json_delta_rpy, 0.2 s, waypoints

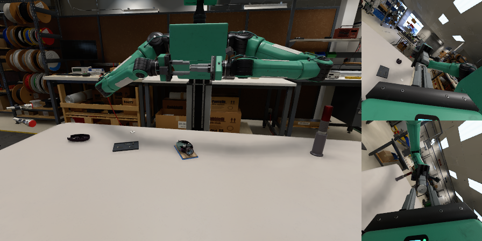R 435 -17 1114, 0 100 1, 25 -1 97, 33. L 435 13 1115, 0 -100 -1, -84 0 55, 4. Base. Camera 1291 103 1170, -93 -16 -33, -17 99 0

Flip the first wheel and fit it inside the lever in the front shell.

{"right": {"position": {"x": 0.5, "y": 0.9, "z": 0.5}, "rotation": {"roll": 0.0, "pitch": -0.1, "yaw": 0.0}}, "left": {"grip": 0.00}, "base": {"forward": -0.1, "left": 0.1, "turn_left": 0.0}}
